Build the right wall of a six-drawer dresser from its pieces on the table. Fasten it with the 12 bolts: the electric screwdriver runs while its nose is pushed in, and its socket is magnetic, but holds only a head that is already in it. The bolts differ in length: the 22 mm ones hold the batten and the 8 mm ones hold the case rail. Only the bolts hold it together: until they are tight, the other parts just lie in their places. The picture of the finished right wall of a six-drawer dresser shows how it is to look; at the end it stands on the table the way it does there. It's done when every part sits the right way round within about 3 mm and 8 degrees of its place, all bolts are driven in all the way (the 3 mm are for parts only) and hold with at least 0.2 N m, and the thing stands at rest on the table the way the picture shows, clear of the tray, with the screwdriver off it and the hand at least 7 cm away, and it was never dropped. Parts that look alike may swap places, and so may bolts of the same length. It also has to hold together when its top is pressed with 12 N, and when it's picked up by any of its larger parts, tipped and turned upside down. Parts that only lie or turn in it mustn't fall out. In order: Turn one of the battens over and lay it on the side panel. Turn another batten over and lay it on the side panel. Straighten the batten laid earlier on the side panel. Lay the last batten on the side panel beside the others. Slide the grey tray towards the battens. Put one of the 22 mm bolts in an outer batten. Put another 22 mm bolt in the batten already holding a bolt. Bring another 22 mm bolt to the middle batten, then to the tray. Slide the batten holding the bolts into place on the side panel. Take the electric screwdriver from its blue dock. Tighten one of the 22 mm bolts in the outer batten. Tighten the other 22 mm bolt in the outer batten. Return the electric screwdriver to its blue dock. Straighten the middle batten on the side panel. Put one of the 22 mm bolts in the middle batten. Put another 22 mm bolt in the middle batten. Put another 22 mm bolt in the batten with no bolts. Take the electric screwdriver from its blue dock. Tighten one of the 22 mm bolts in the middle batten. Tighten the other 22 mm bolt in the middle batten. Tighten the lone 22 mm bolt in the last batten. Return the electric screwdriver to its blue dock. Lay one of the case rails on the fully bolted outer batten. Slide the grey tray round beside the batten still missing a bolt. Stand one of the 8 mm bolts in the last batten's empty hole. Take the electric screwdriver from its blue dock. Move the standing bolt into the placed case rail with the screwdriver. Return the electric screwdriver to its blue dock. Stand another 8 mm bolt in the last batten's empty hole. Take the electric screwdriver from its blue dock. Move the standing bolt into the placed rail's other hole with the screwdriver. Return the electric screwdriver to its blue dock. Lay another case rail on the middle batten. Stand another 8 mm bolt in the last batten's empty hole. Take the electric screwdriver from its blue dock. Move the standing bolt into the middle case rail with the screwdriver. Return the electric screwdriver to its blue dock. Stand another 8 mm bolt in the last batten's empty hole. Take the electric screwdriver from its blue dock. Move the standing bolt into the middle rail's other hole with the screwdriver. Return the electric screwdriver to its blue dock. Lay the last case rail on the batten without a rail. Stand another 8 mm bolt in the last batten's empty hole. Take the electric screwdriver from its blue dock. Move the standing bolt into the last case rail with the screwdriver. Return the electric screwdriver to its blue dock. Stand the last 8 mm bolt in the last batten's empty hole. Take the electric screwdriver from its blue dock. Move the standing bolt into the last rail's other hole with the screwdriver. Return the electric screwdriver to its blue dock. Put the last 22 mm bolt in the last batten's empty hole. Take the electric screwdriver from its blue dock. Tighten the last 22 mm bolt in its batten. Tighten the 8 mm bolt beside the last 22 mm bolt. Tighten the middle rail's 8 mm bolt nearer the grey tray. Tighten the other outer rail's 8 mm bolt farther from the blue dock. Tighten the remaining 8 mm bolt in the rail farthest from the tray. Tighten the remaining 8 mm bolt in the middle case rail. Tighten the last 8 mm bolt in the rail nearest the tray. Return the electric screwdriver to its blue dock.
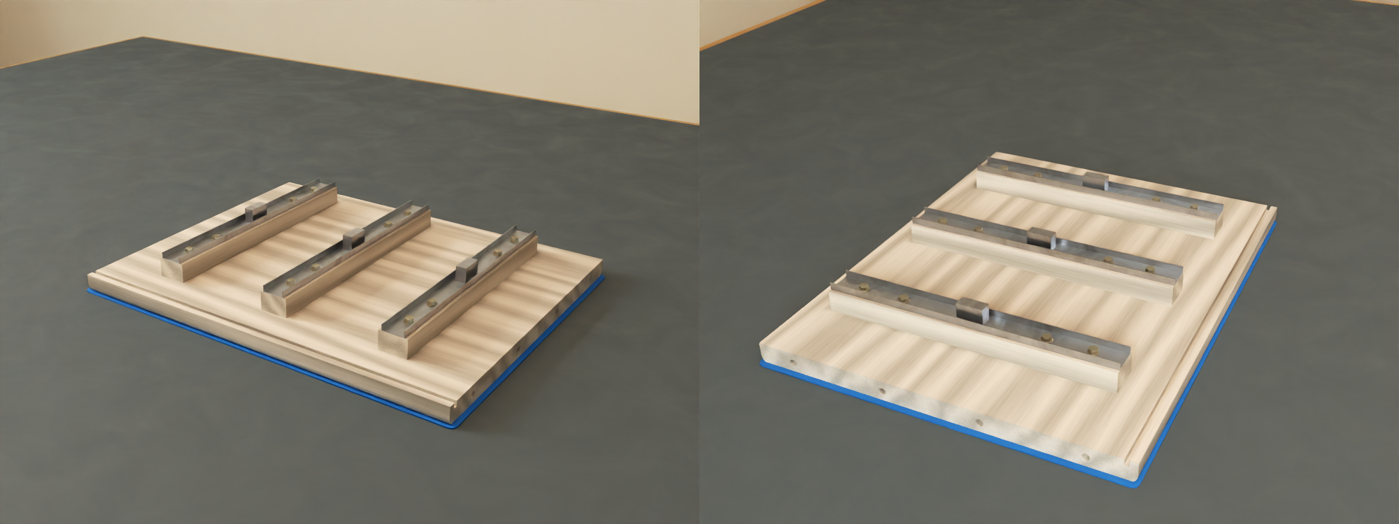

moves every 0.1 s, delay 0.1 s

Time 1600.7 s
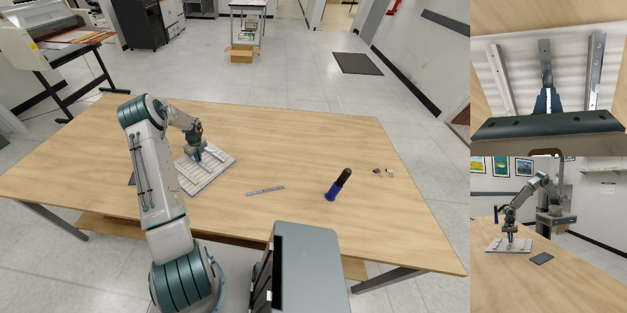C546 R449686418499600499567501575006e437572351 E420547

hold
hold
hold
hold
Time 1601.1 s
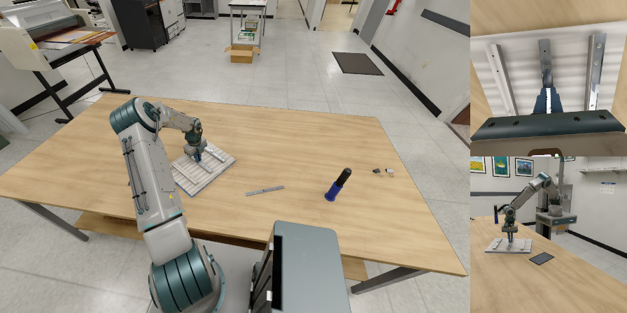C546 R449686418499600499566501575006e435573351 E420547

hold
hold
hold
hold
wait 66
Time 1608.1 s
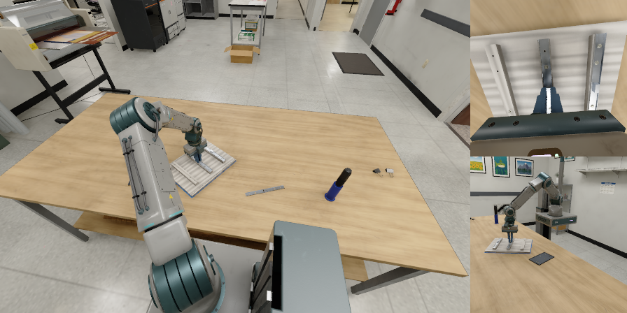C546 R449686418499600499566501575006e435573351 E420547

hold
R500502501
hold
R500501501
R500501500
R501501500
R501501499
R501501499500499500500
R500501499
R499501500
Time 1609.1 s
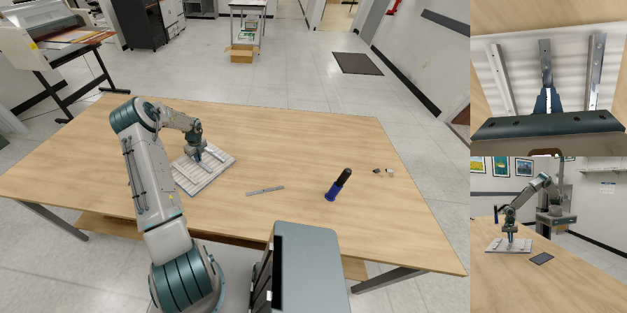C546 R449686418499600500566501575006e435573351 E420547

hold
R499502500500501500500
hold
R500501499500502500500
R501501499
R502501500
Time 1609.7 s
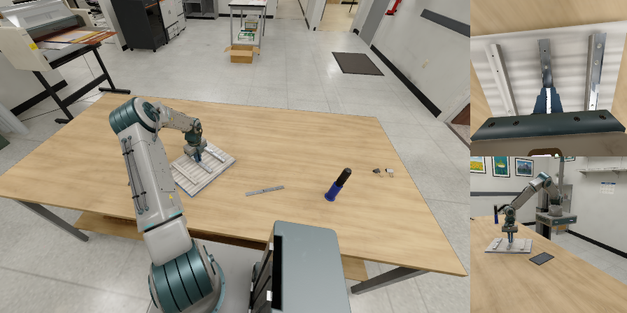C546 R449686418500600500567500574006e435573351 E420547

R501501501
hold
R500501502
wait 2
R501501501
R502501500
R502501500500500500500
R501501500
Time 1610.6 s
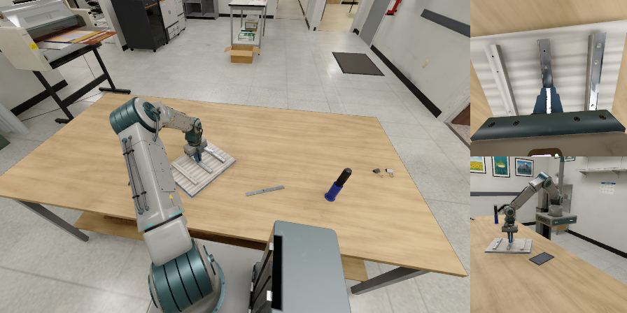C546 R450686418499600499567501574006e435573351 E420547

hold
R500501500
hold
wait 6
Re492505499
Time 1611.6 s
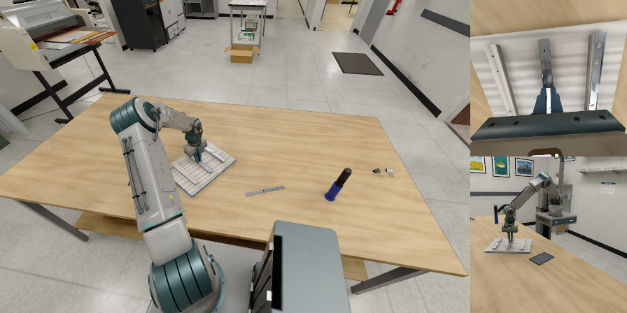C546 R449686418499600499567501574006e435573351 E420547

hold
hold
hold
hold
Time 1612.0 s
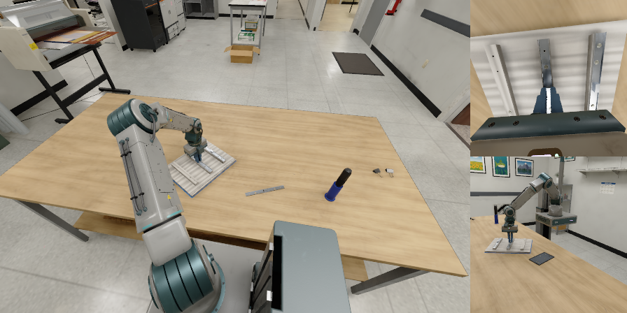C546 R450686418499600499567501574006e433574351 E420547

hold
hold
hold
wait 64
R500502500500500500507
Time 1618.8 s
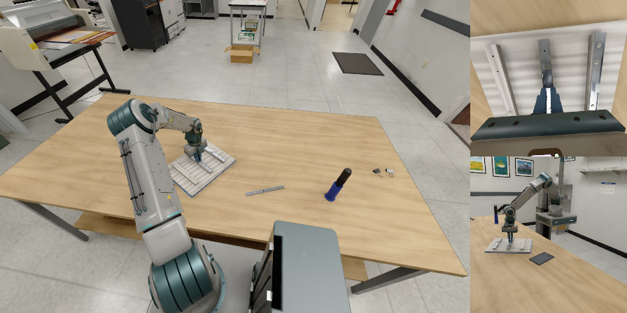C546 R450686418499600499567501574006e433574351 E420547

R500501500
hold
R500500500500500500507
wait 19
R500500500500500500515
hold
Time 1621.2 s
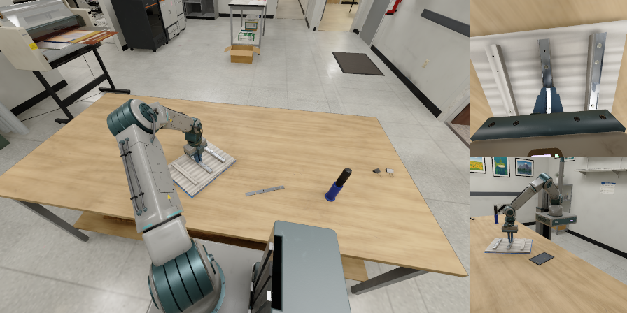C546 R449686418499600499567501574007e433574350 E420547

hold
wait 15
R500498500
R500495500
R501490500
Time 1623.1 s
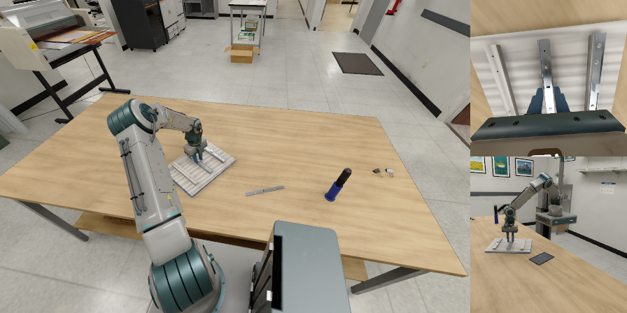C546 R449686418499600499567501574022e433573350 E420547

R501484500
R501479500
R500477500
R500479501
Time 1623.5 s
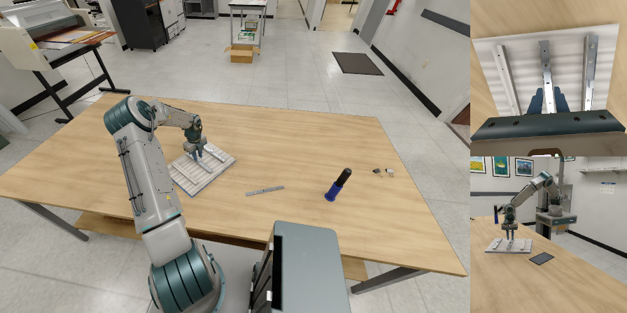C546 R450679418499600499567501574022e433569348 E420547

R500484501
R500490501
hold
hold
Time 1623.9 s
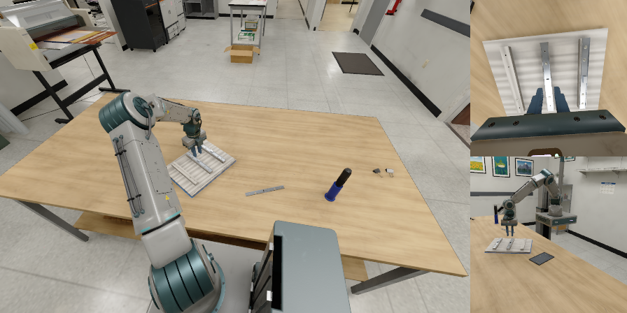C546 R450674418499600499567501574022e433567347 E420547

hold
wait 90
R499500499
R495500498500498499500
R488500496500495499500
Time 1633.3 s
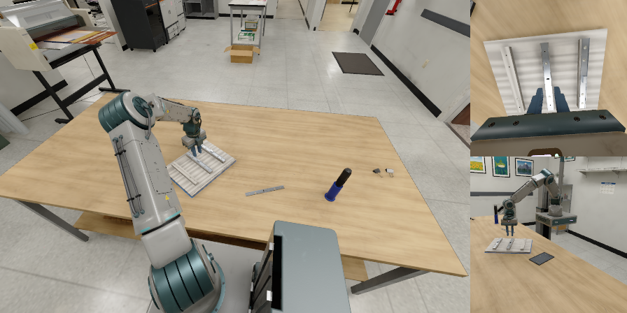C546 R449673418499600499567501574022e433567346 E420547

R475501494500491498500
R464501492500487498500
R453503489500484497500
R448503488500482497500
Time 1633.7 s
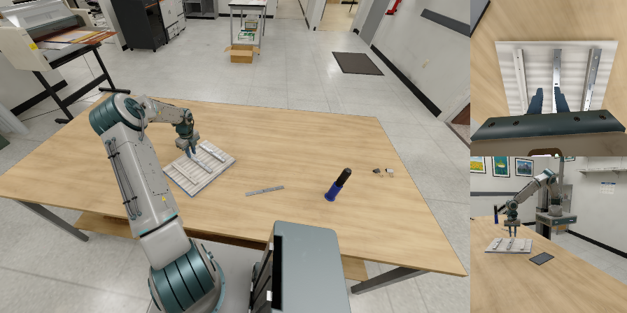C546 R441674416501600499558500582022e428567343 E420547

R445504487500482497500
R445503488500481497500
R447502487499481497500
R448501487499481497500
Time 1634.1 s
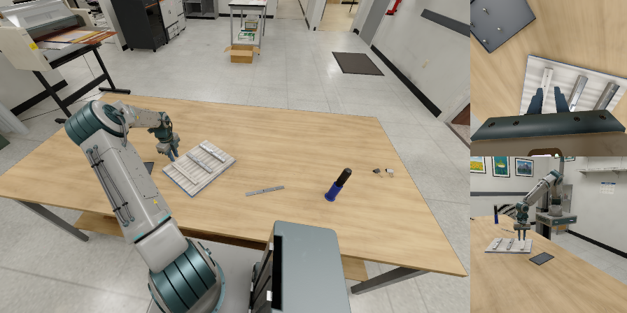C546 R417675410506600500532498595022e416569336 E420547

R448501487499482496500
R446502487499482496500
R447503488498482497500
R451505488498482497500
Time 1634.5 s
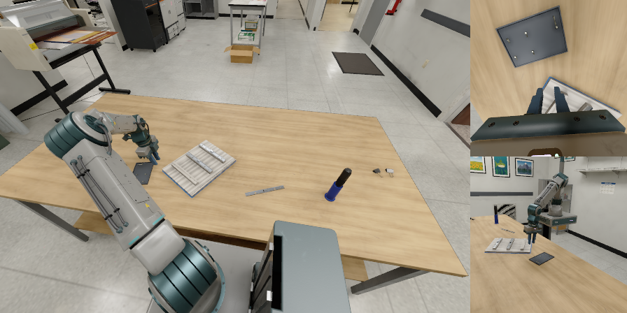C546 R395676405512599501506498600022e407574330 E420547

R461511490499486498500
R470518492499489498500
R483523496499494499500
R492526498
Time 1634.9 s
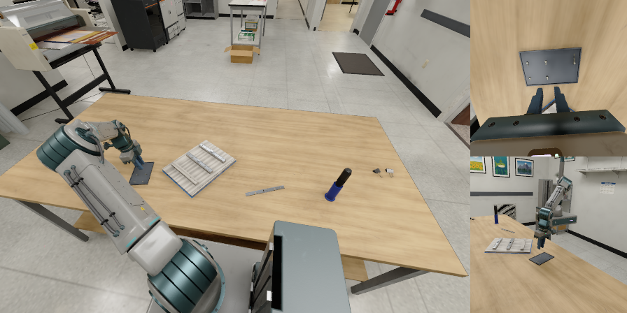C546 R380681401515599501487501599022e401582329 E420547

R499522500
R500516500
R500508501
hold
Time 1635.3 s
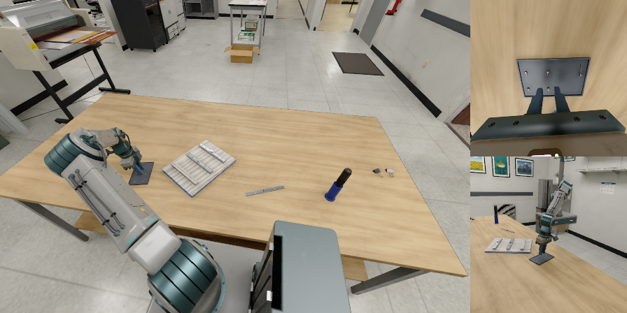C546 R379689401515599501487501599022e401586330 E420547

hold
hold
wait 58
R500500500500499500487
hold
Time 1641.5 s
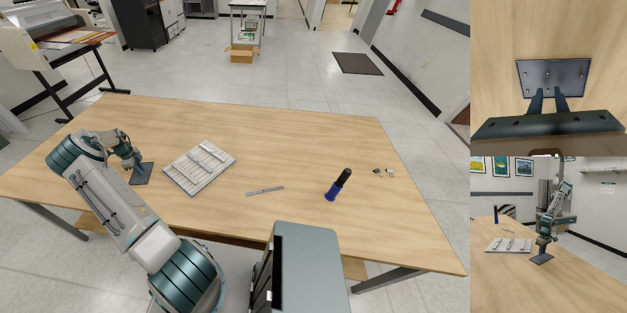C546 R379689401514599501487501599022e401586330 E420547

R500502499
R500503499
R500504499
R500504500500499500500
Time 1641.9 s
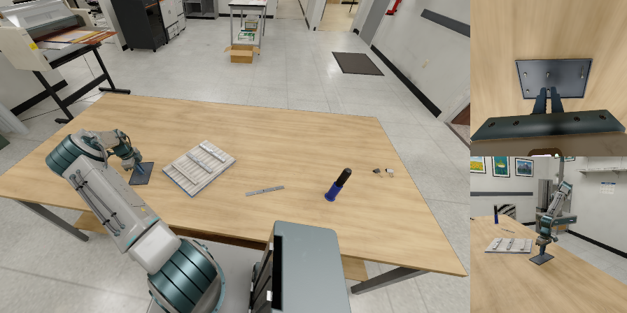C546 R379690401514599501486501599008e400587330 E420547

R500504500
R500504500
R500504500
R500504500
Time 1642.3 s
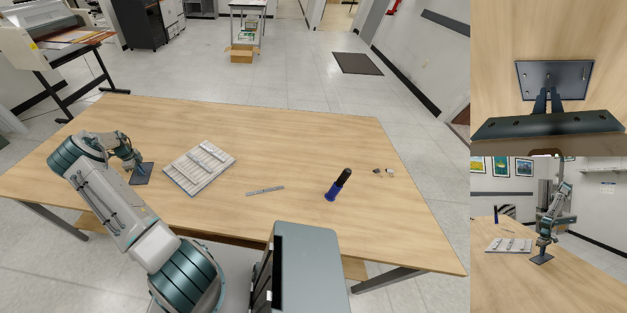C546 R379692401515599502485501599008e400588331 E420547

R500504499
R500504499
R500503500
R500503500
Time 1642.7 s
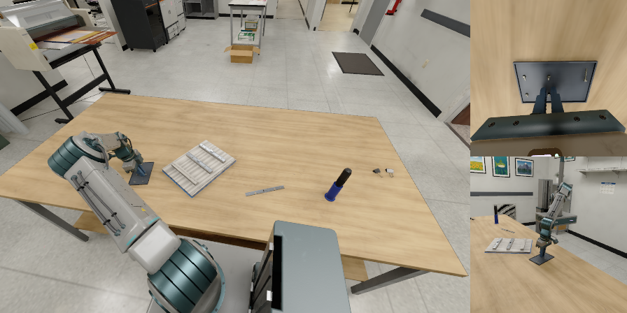C546 R379694401514599502485501599008e400589331 E420547

hold
R500502500
R500503500
R500500500
hold
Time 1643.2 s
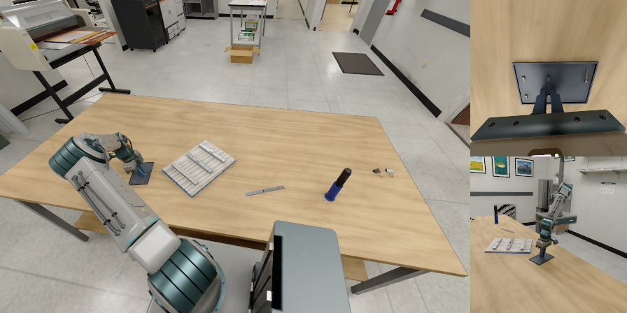C546 R379694401514599502485500599008e400589331 E420547

hold
hold
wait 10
R500500500500500500492
hold
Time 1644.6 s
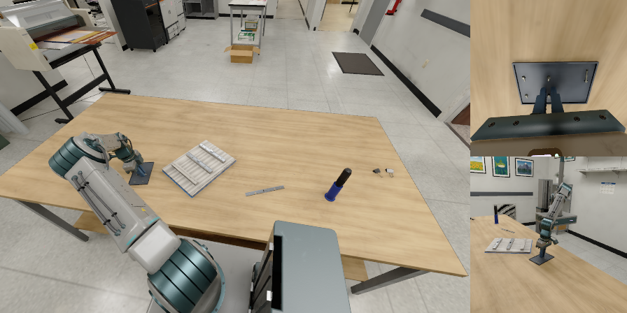C546 R379694401514599502485501599008e400589331 E420547

hold
hold
hold
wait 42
R500497500
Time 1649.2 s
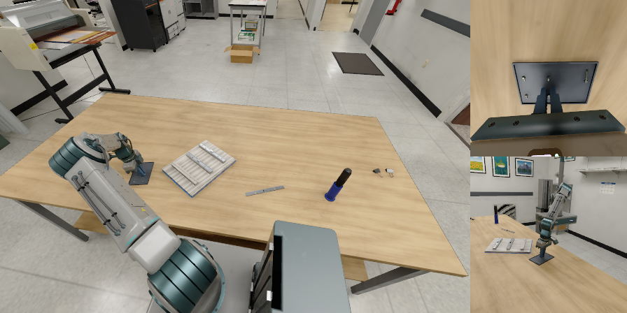C546 R379694401514599502485501599006e400589331 E420547

R500494500
R500488500
R501484500501501501500
R503482500505504503500
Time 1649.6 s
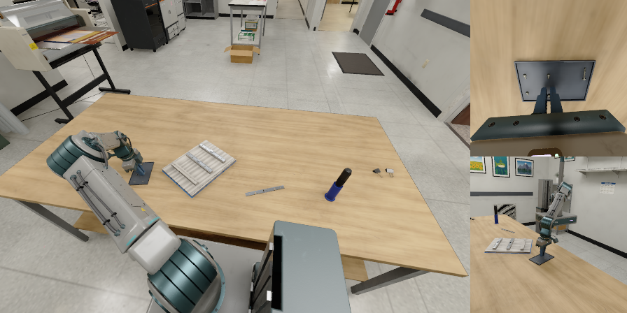C546 R379691401514599502485500599006e400587331 E420547

R504483500509508506500
R506487500514513510500
R509490502519517513500
R512492502521521516500
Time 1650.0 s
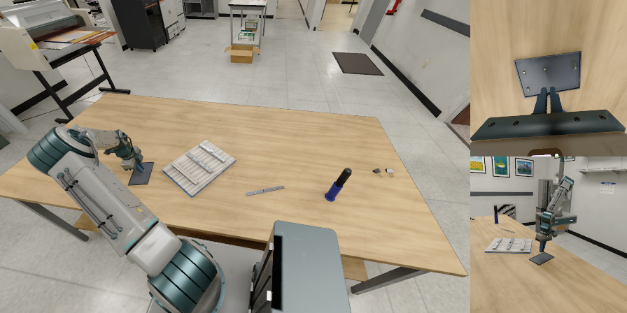C546 R381685401505599515499485599006e401577325 E420547

R513493502522523518500
R514493502521525520500
R516493502520525521500
R518493502518526521500
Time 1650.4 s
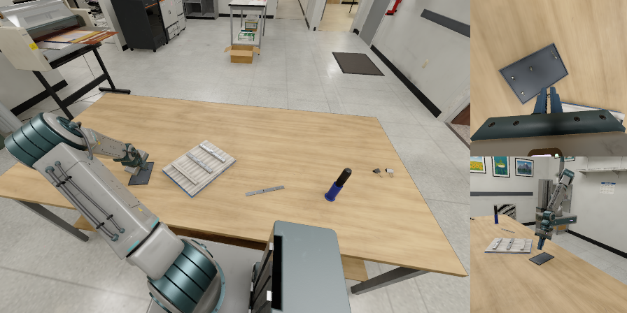C546 R387682402489587548543461582006e410561323 E420547

R520492501516526521500e547483532
R519491501515527522500
R518492500514527522500
R520494500512529521500
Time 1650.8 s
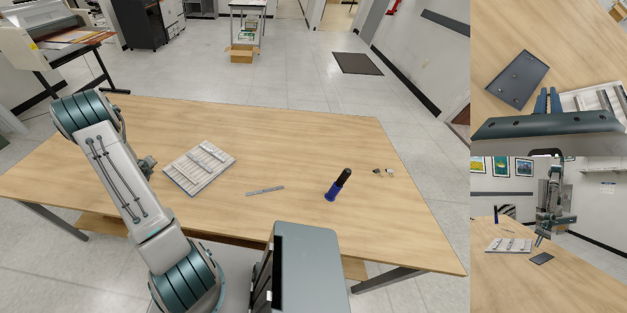C546 R394680402487573567576464554006e423557332 E420547

R521495500511530520500
R522495500510532518500
R523495499509533515500
R523494499509534512500
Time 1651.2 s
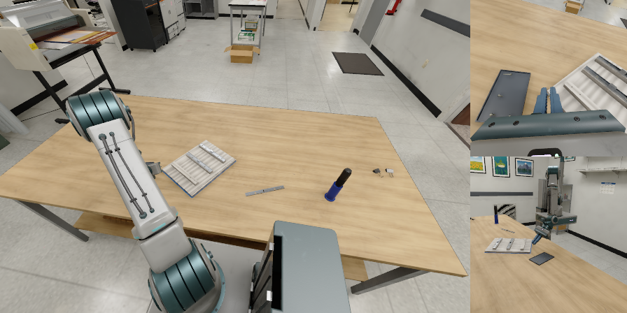C546 R403678401501560580598483512006e426559336 E420547

R522494498510535509500
R521495498510535506500
R519496497510535502500
R516501496509531499500
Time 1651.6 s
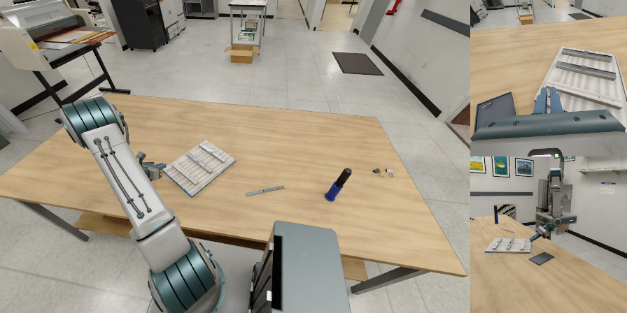C546 R413675401538550578590498457006e419565335 E420547

R512506496508525497500
R508512497506517497500
R505514498504510498500
R502514499502504499500
